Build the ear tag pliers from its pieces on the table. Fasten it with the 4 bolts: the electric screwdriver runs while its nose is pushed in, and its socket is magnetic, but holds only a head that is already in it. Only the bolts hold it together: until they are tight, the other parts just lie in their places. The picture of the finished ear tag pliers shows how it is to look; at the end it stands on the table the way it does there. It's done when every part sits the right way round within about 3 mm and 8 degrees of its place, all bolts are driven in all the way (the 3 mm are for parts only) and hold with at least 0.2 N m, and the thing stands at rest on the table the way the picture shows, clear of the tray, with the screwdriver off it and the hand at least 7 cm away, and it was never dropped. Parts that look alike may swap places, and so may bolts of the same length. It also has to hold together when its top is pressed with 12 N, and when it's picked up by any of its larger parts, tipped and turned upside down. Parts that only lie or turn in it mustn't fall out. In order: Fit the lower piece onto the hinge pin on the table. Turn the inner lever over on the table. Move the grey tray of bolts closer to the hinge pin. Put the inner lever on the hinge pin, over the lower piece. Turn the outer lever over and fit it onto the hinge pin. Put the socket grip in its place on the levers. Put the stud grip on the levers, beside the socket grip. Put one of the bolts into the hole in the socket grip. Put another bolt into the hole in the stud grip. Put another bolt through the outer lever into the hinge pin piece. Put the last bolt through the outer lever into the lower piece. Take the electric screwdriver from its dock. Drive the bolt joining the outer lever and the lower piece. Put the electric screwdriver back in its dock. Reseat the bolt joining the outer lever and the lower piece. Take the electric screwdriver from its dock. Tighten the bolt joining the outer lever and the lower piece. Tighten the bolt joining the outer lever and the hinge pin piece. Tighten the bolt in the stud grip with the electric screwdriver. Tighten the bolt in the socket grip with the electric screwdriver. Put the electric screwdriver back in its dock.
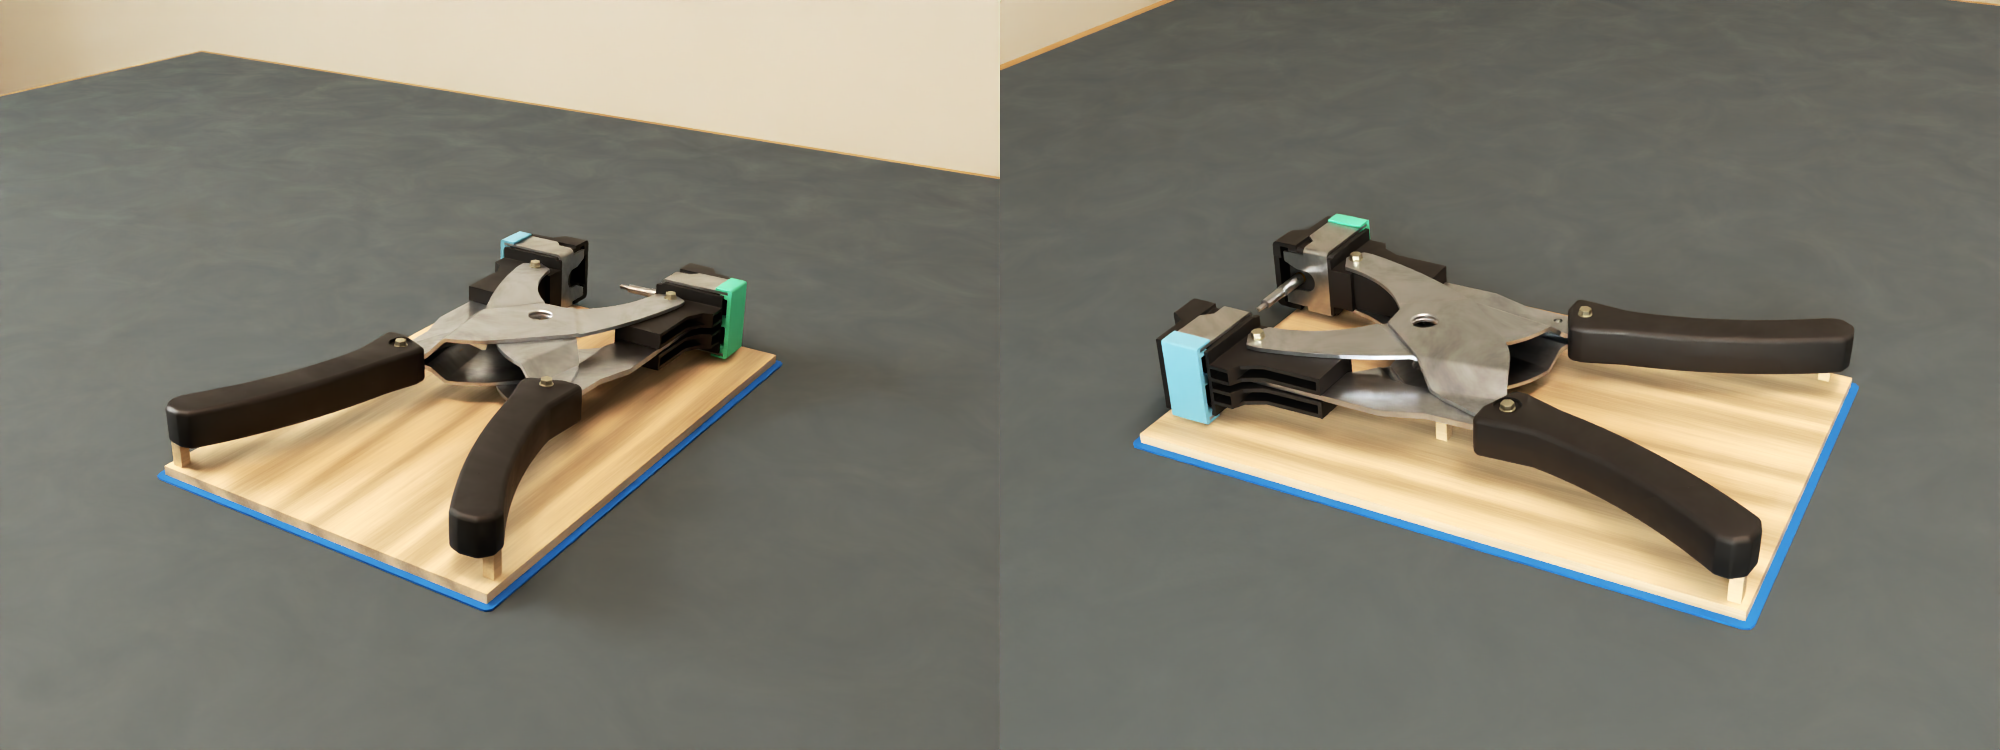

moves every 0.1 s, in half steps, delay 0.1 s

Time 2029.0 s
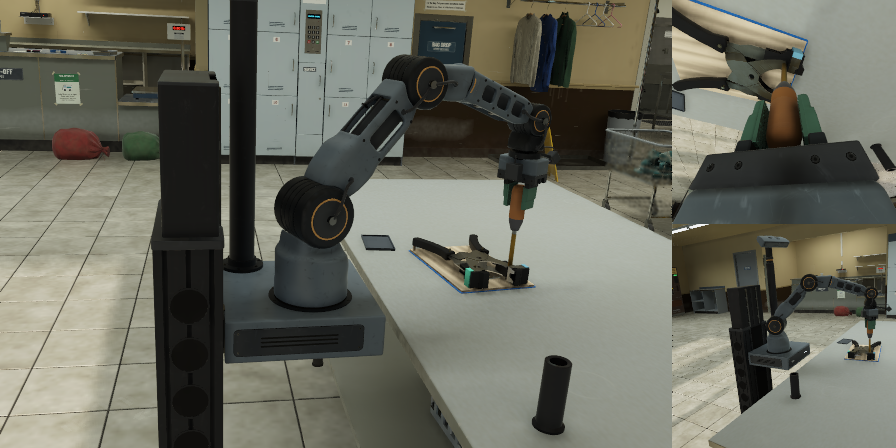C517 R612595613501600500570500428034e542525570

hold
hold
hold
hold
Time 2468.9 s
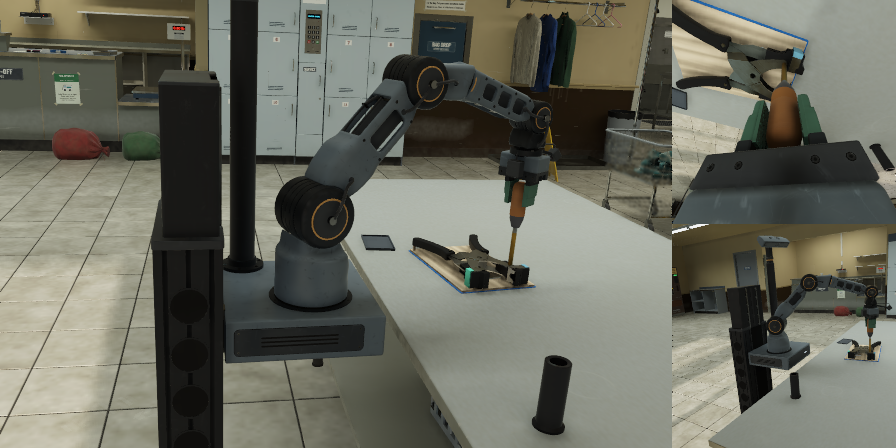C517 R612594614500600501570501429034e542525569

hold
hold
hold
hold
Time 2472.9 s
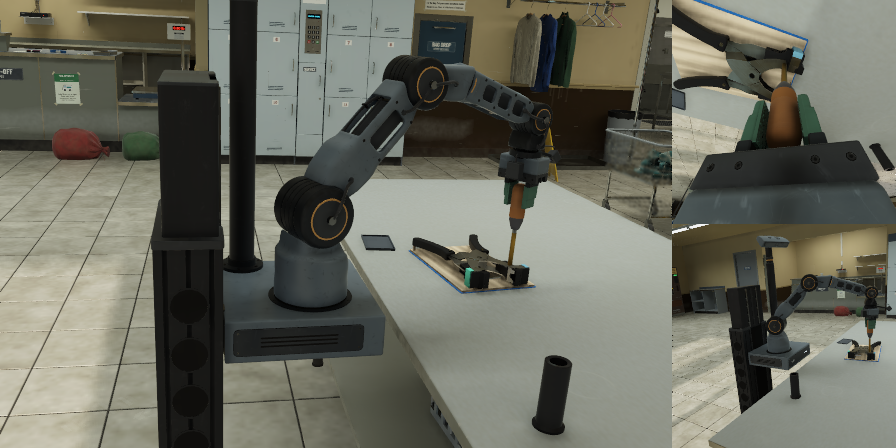C517 R612595613500600500570500429034e543525570

R500508500
hold
hold
hold
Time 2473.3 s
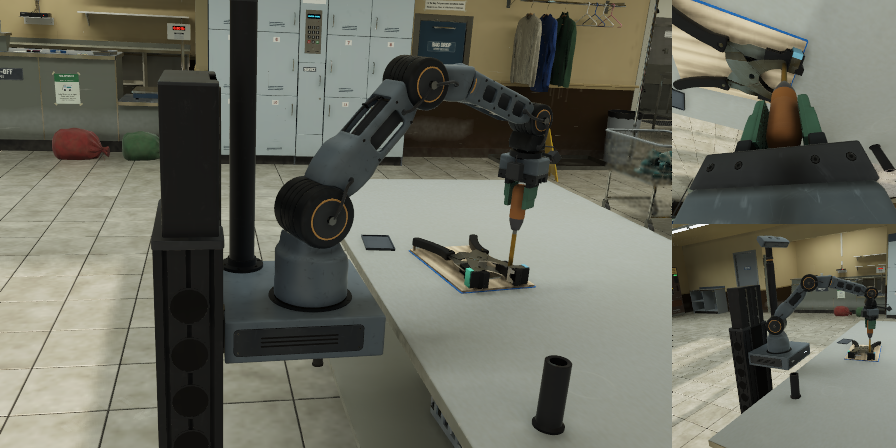C517 R612595613500600501570501429034e543525569

hold
hold
hold
hold
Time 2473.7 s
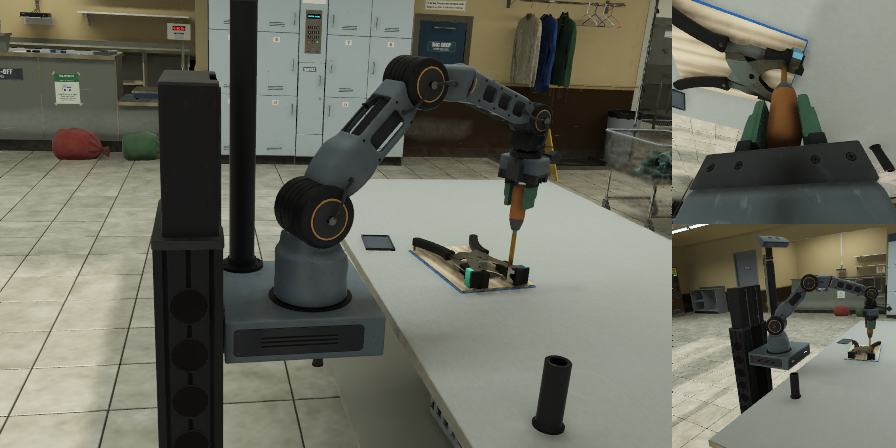C517 R612595613500600501570501429034e543525569

hold
hold
hold
hold
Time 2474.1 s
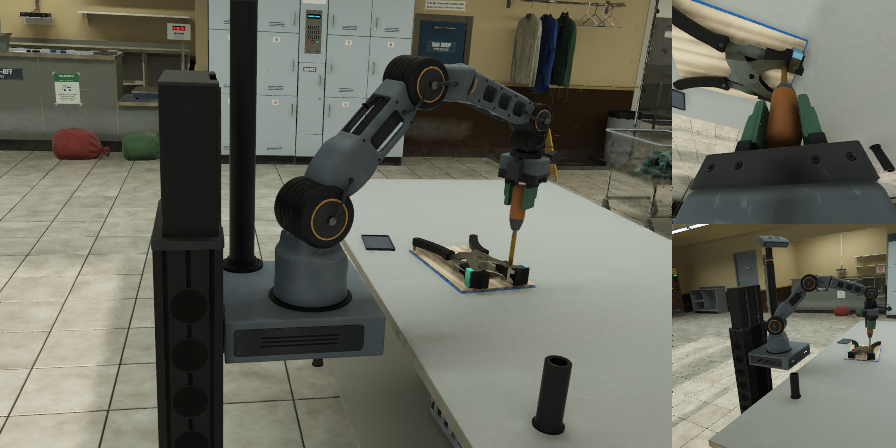C517 R612595613500600501570501429034e543525569

hold
hold
hold
R500506500
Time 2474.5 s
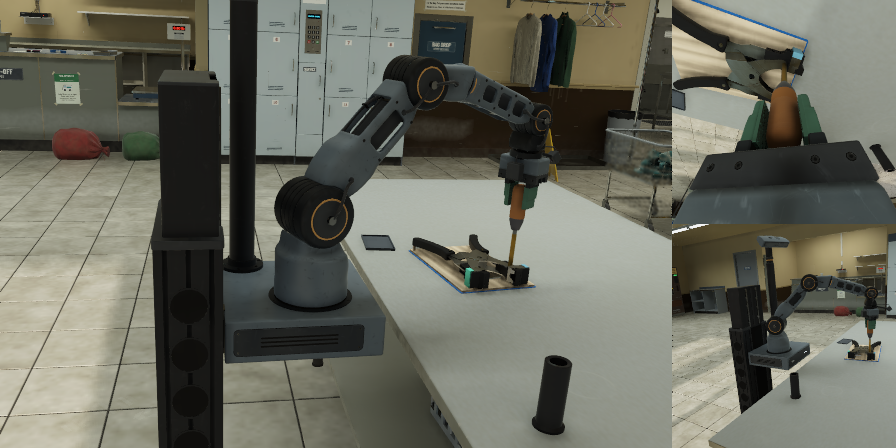C517 R612595613500600501570501429034e543525569

R500500500
R500492500
R496482501
R488470498
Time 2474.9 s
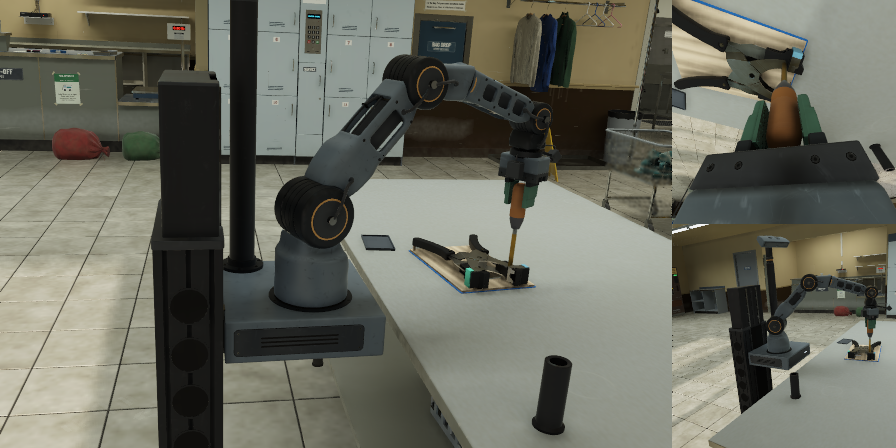C517 R612594613500600501570501429034e542525569

R468464491
R453472483
R436482479500502500500
R428492476
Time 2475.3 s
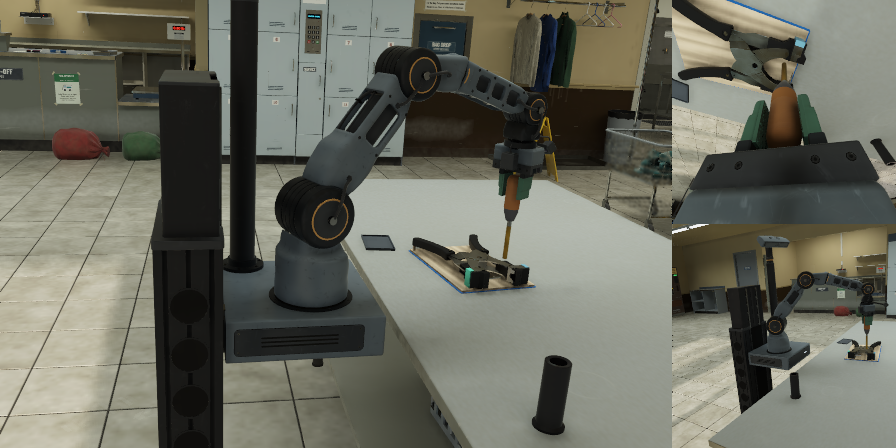C517 R608589612500600501570501429034e537520566

R430508480
R445518484
R466524489
R483520494
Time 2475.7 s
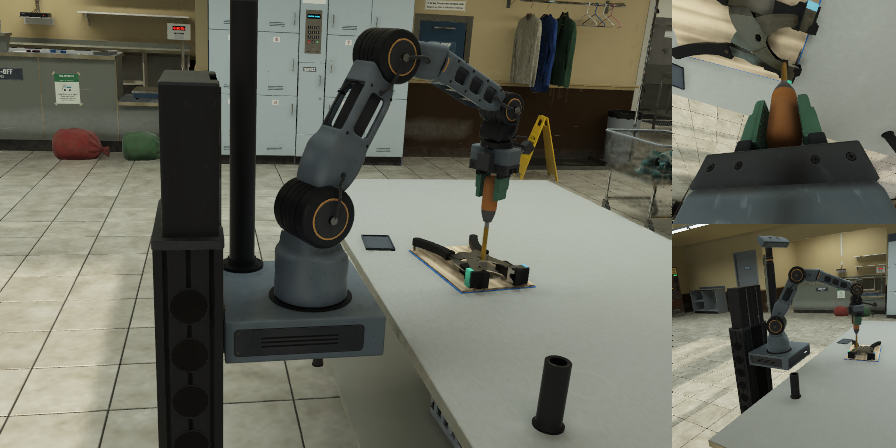C517 R593590607501600501569501428034e527513561

R493510497
hold
hold
R500498500
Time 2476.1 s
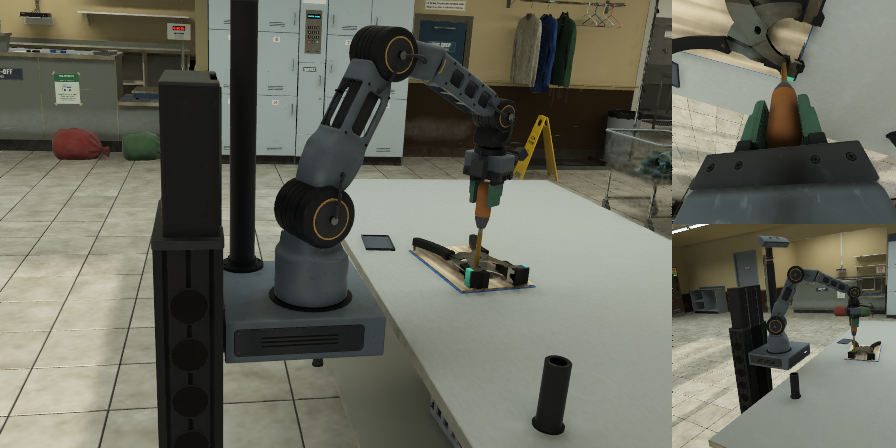C517 R591593607500600501569501428034e526512561

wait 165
R500500500
R500506500
R500510500
R500510500
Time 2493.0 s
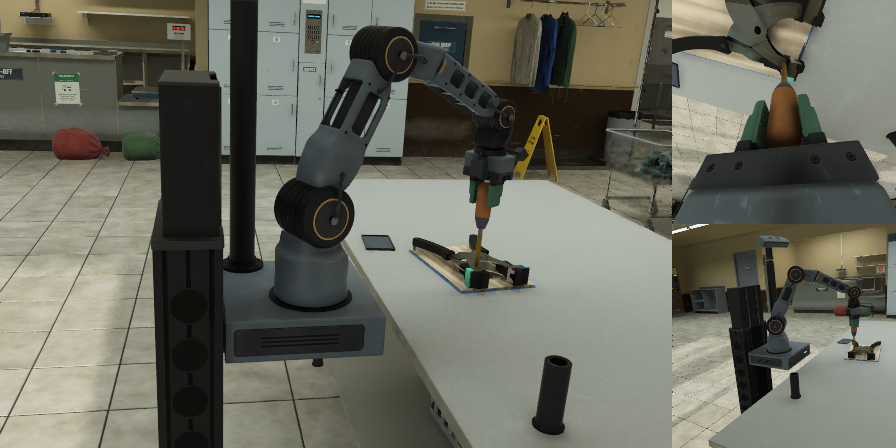C517 R591593607500600501569501428034e526512561

R500512500
hold
hold
hold
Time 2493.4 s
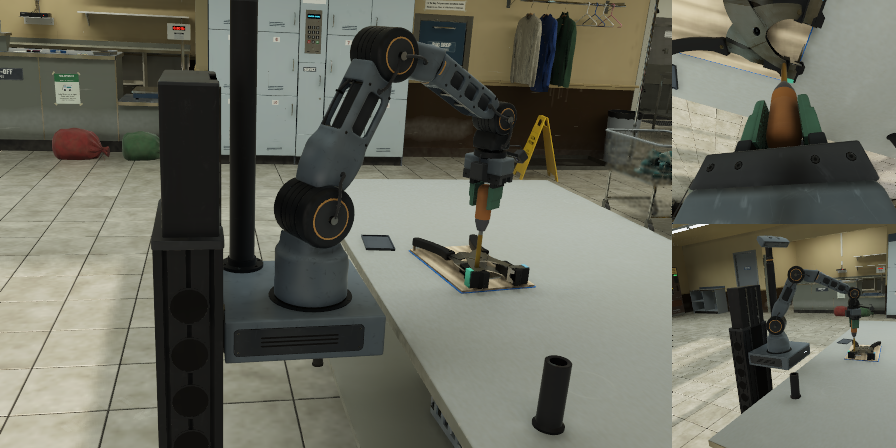C517 R591594607501600501569500428034e526512561

R500508502
R500508500
R500508500
hold
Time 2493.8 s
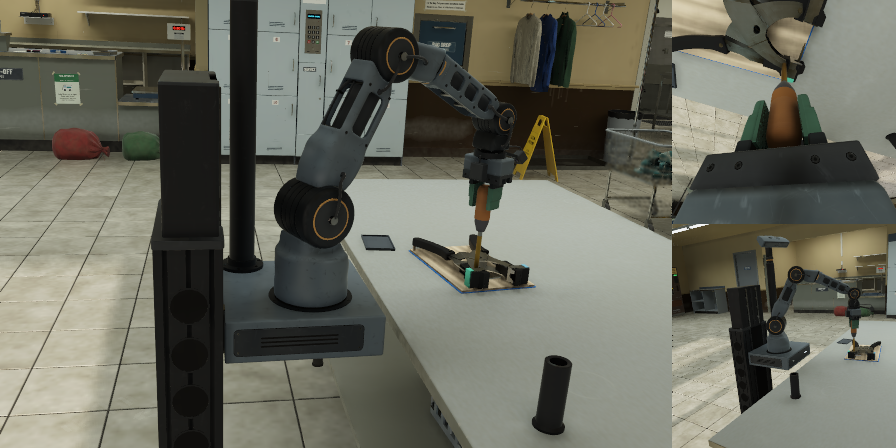C517 R590595607500600501570500429034e526512561

R500508500
hold
hold
hold
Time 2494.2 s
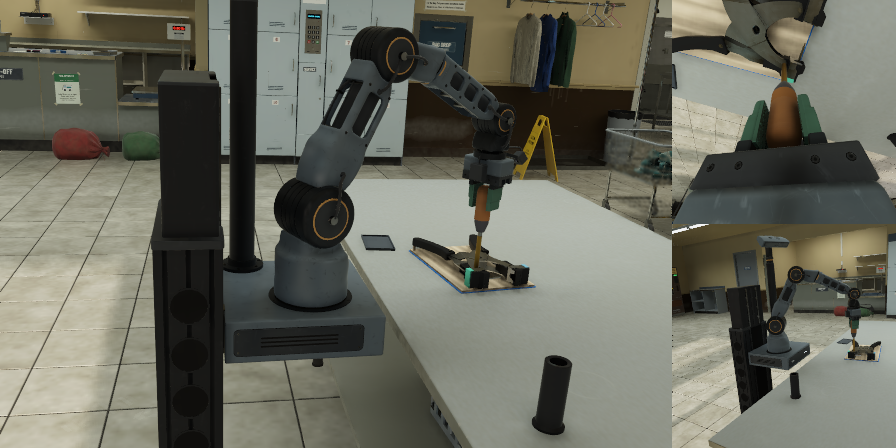C517 R590595606500600501570501428034e526512561

hold
hold
hold
hold
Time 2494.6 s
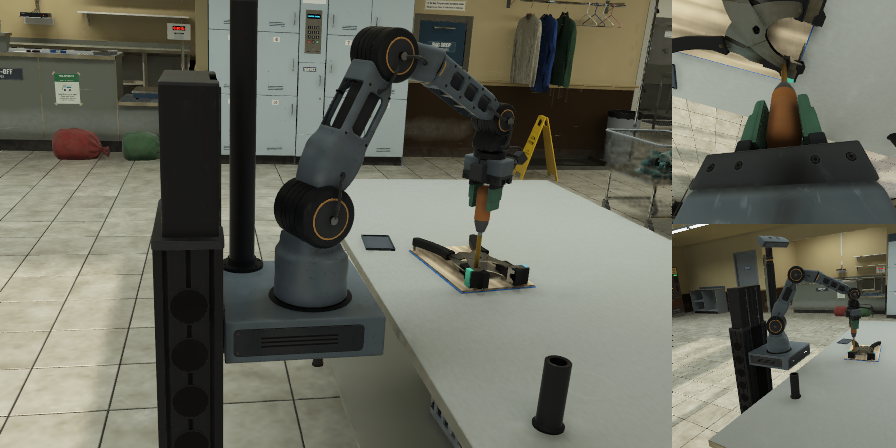C517 R590595606500600501570501428034e526512561

hold
hold
hold
hold
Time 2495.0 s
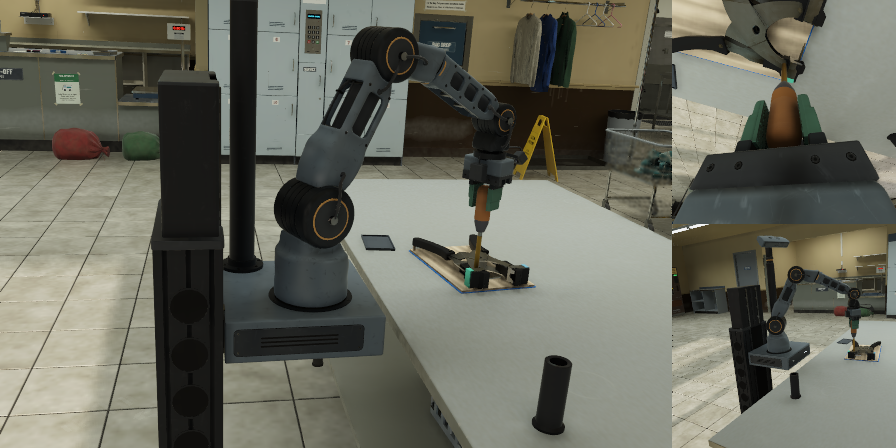C517 R590595606500600501570501428034e526512561

hold
hold
hold
hold
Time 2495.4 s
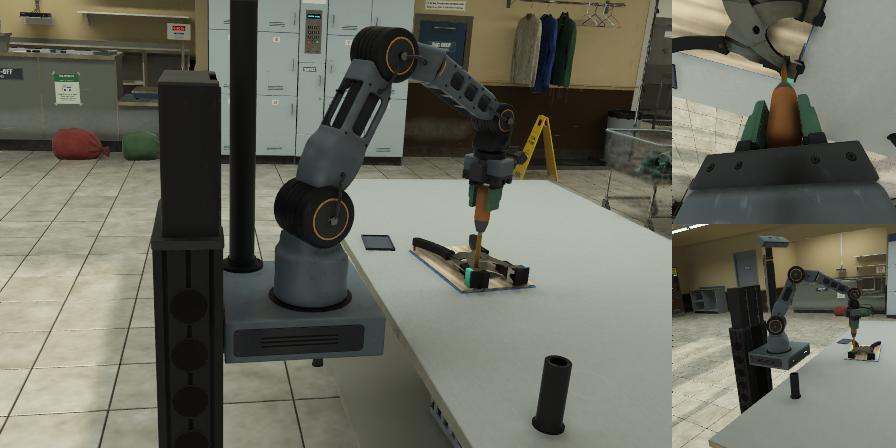C517 R590595606500600501570501428034e526512561

hold
hold
hold
hold
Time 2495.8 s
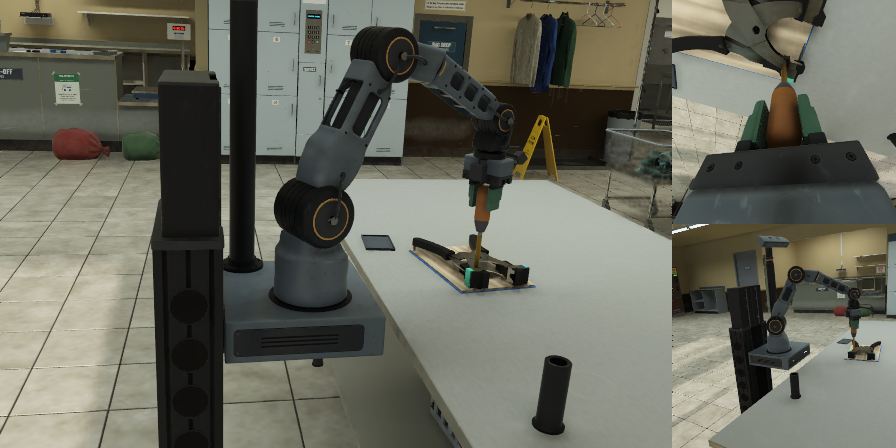C517 R590595606500600501570501428034e526512561

hold
hold
hold
hold
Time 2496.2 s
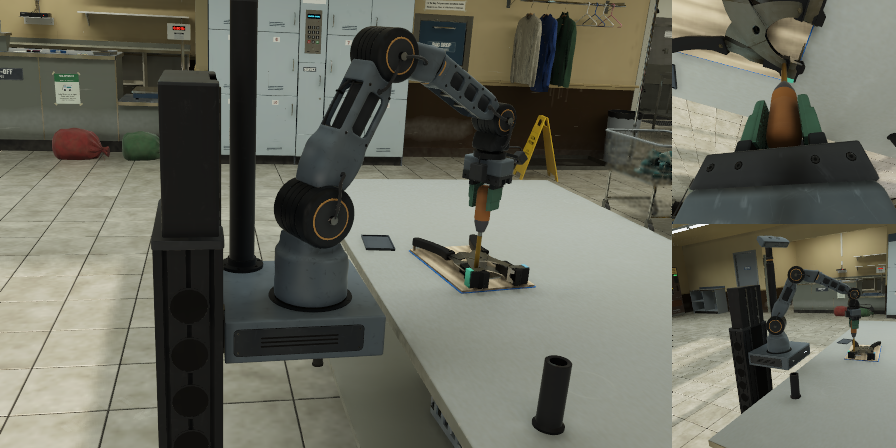C517 R590595606500600501570501428034e526512561

hold
hold
hold
hold
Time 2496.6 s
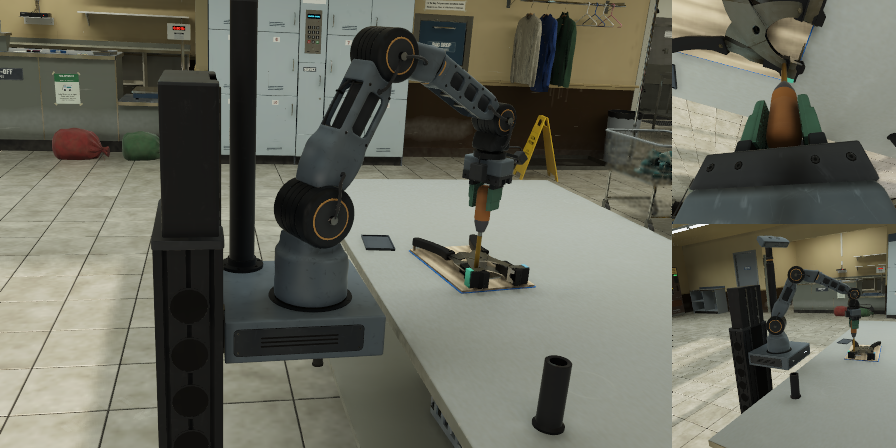C517 R590595606500600501570501428034e526512561

hold
hold
hold
hold
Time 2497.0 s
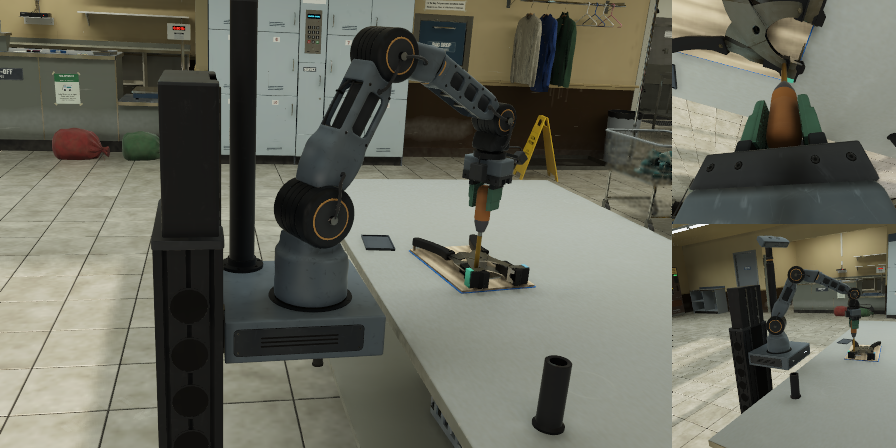C517 R590595606500600501570501428034e526512561

hold
hold
hold
hold
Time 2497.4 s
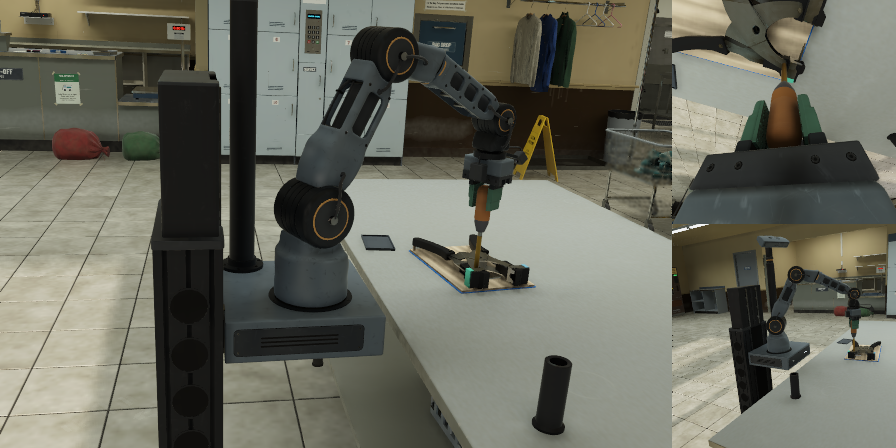C517 R590595606500600501570501428034e526512561

hold
hold
hold
hold
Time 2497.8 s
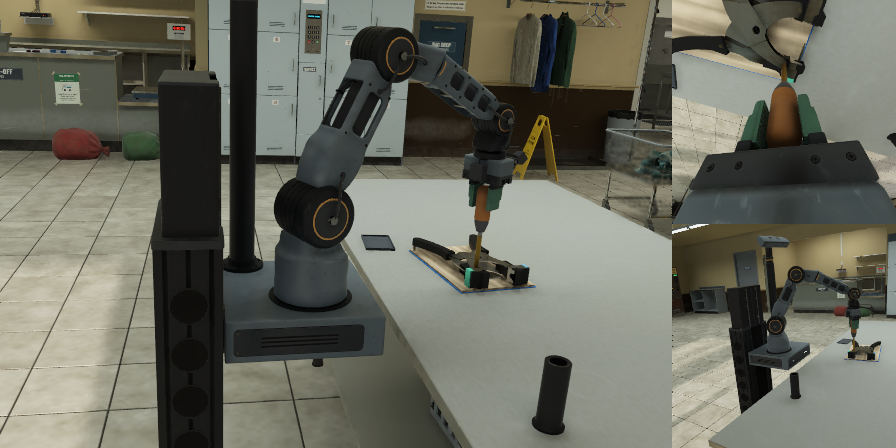C517 R590595606500600501570501428034e526512561

hold
hold
hold
hold
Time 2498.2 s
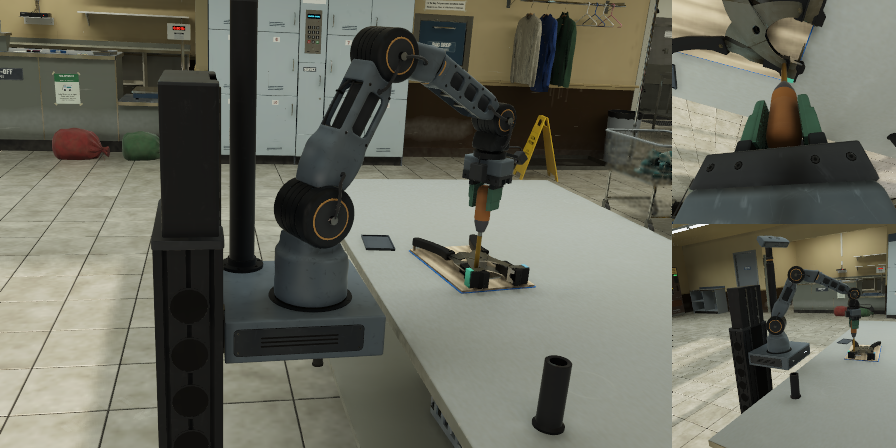C517 R590595606500600501570500428034e526512561

hold
hold
hold
hold
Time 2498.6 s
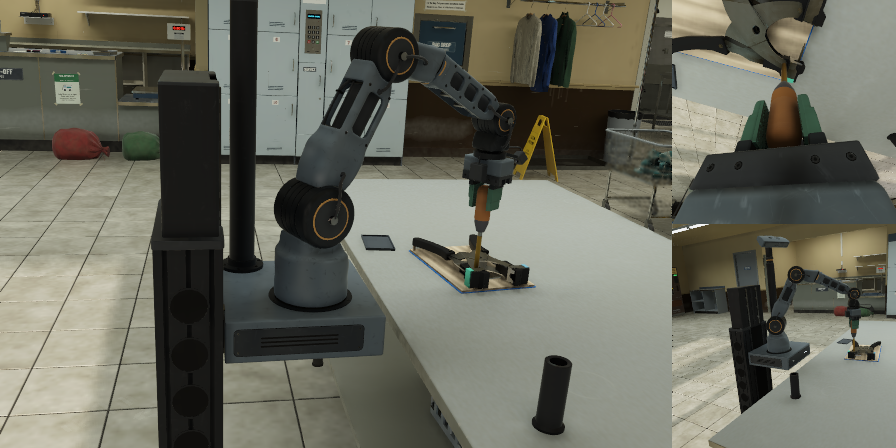C517 R590595606500600501570500428034e526512561

hold
hold
hold
hold
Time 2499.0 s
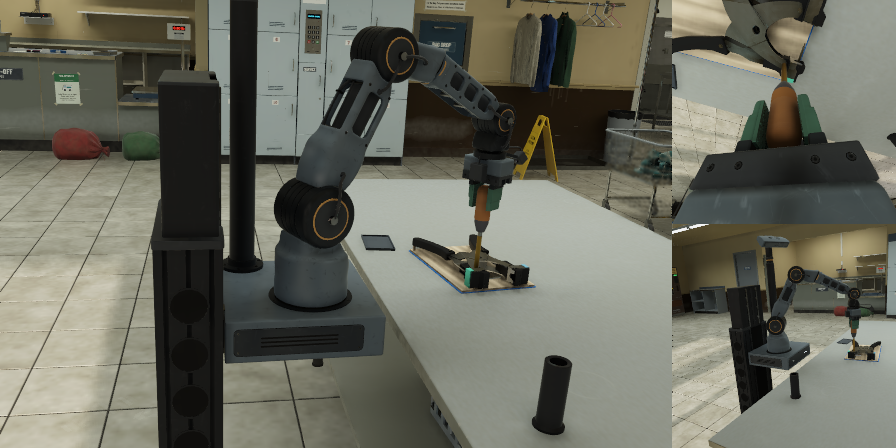C517 R590595606500600501570500428034e526512561

hold
hold
hold
hold
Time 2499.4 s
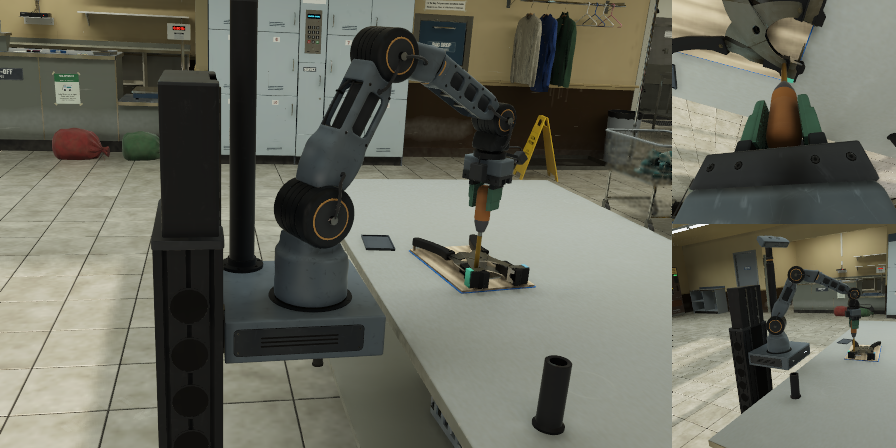C517 R590595606500600501570500428034e526512561

hold
hold
hold
hold
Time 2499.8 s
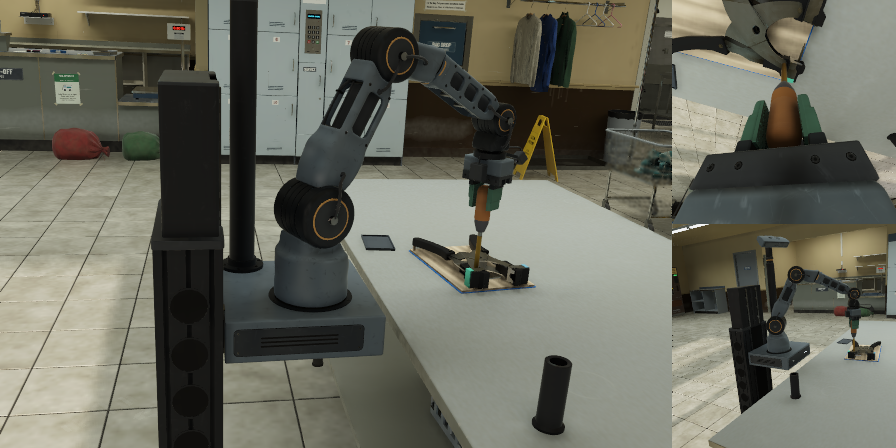C517 R590595606500600501570500428034e526512561

hold
hold
hold
hold
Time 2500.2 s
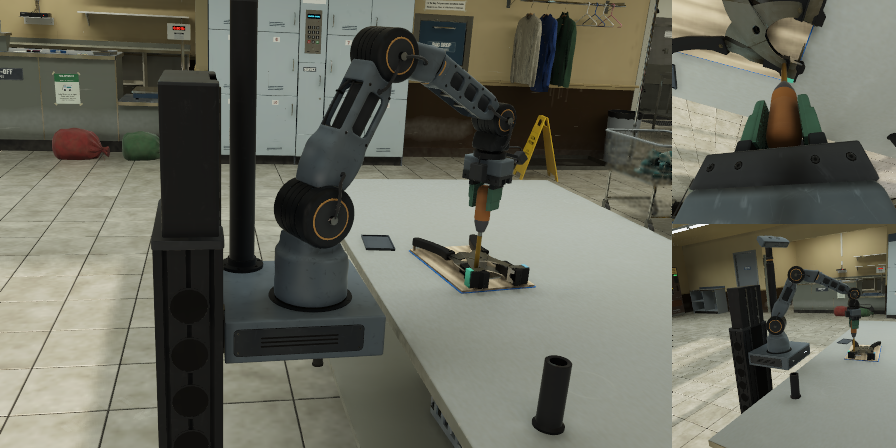C517 R590595606500600501570500428034e526512561

hold
hold
hold
hold
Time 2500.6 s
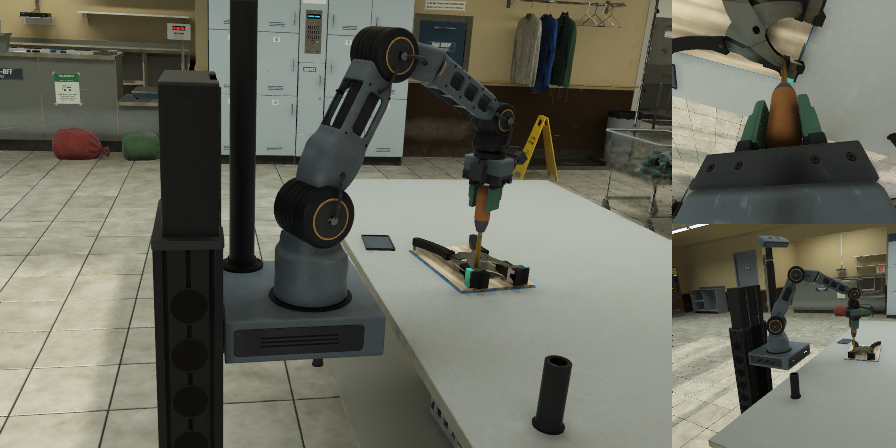C517 R590595606500600501570500428034e526512561

hold
hold
R500502502
R500494502
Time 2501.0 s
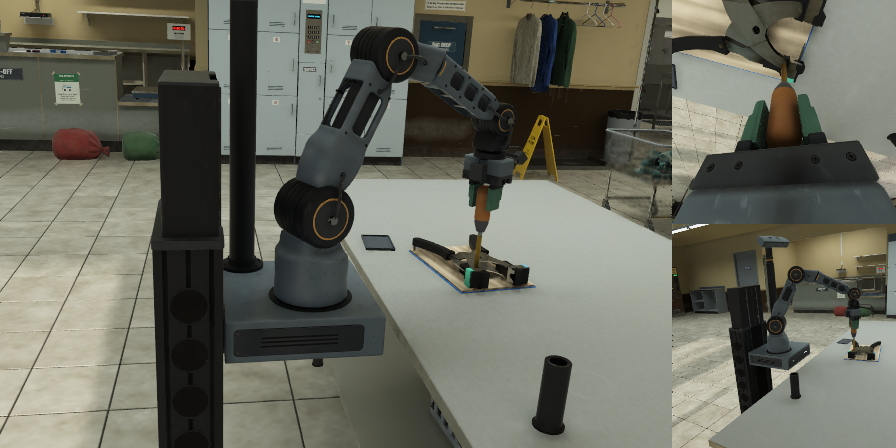C517 R590595606500600501570500428034e526512561

R501484494500502500500
R500476484500506500500
R498462462500512500500
R497462442500516500500
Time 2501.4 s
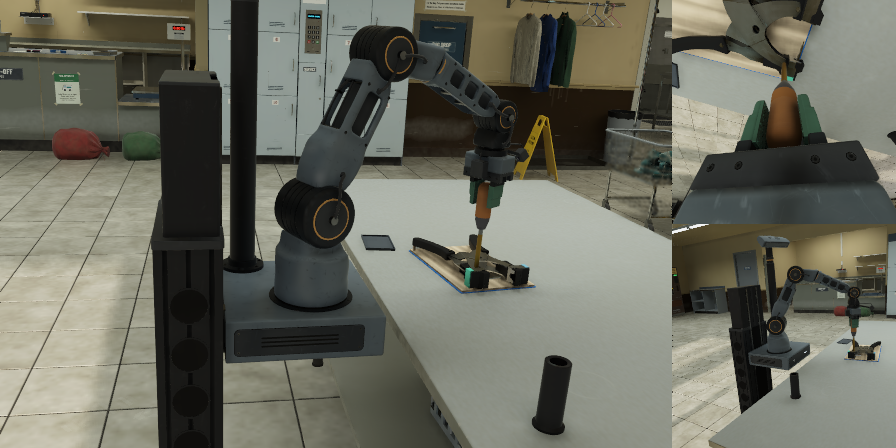C517 R591592605500600501568501427034e525512560

R500468417500524500500
R501474397498530500500
R499480385498532500500
R499486385500532500500
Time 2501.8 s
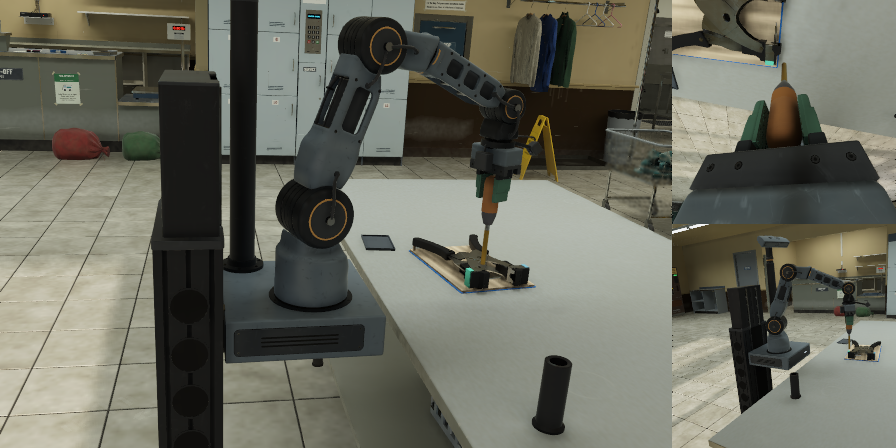C517 R590586592500600501558501418034e519508552

R500488389500534500500
R502486389498534502500
R501484387498534502500
R499484385498534500500
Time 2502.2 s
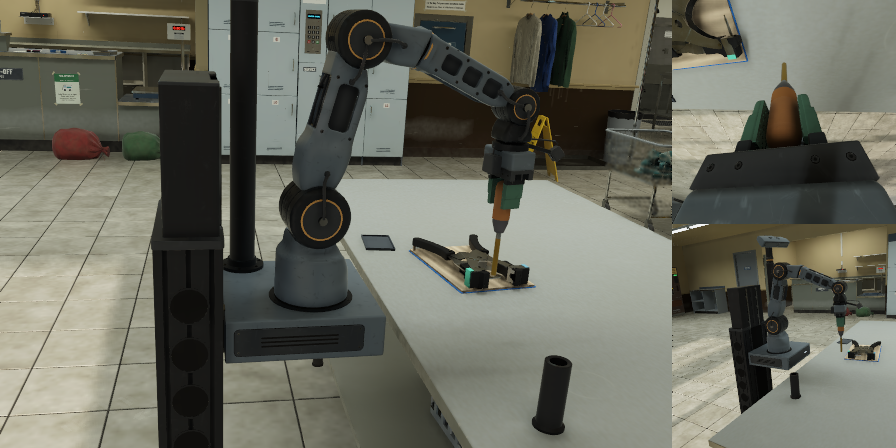C517 R591583566500600501534501406034e513506545

R497484385498534500500
R497484387498534500500
R499482387500534500500
R501480385500534500500
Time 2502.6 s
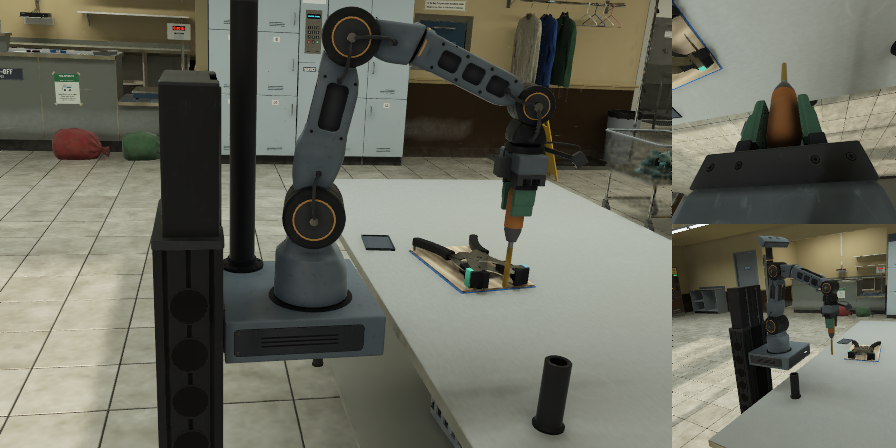C517 R590580542500600501510501401034e510505541

R501482385498534500500
R501486387498534500500
R501486387498534500500
R499484385498534500500
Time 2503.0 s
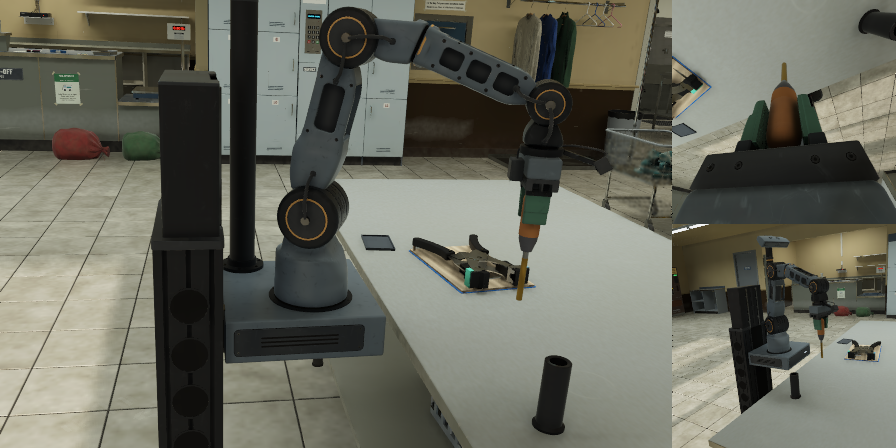C517 R590577518500600501486501401034e511505538

R499486387498534500500
R500486389500534500500
R500486389500534500500
R499488387498534500500
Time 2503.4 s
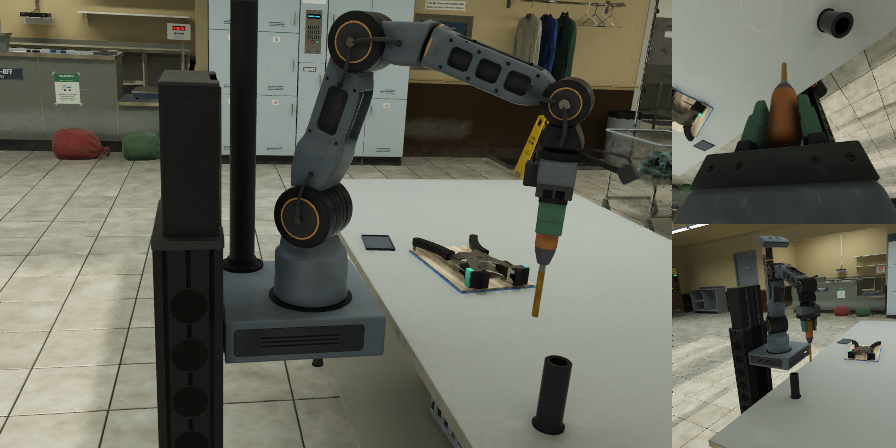C517 R590574495500600501462501408034e516507532

R501496395498532500500
R501508409498528500500
R502524433500520500500
R501538455500512500500
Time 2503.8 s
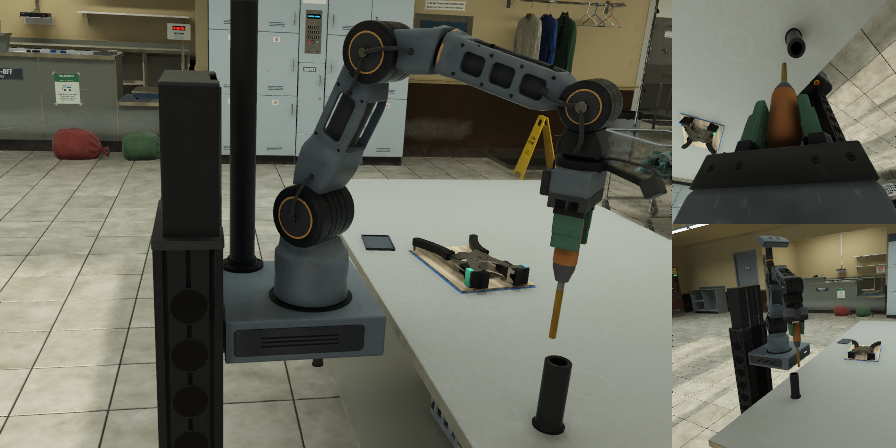C517 R590573474500600500442500419034e523511523

R500552476500506500500
R499562490
R497568496
R498570498
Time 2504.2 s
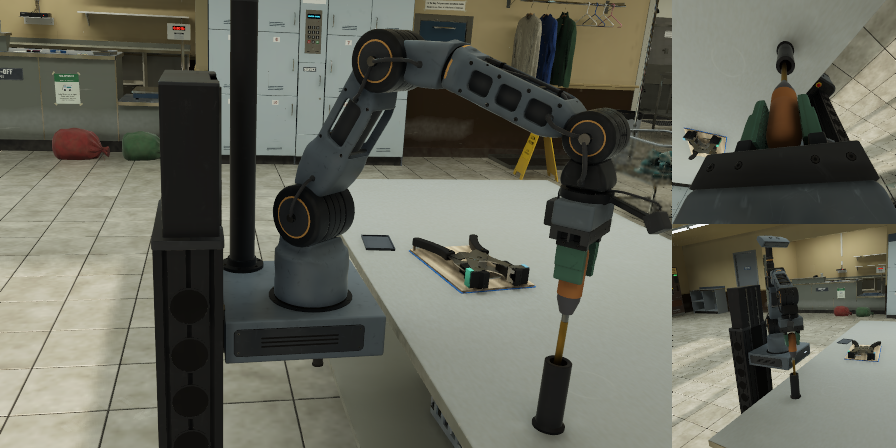C517 R590582467500600500437501422034e526513518

R498562498
R498554500
R498542502498502500500
R498530502
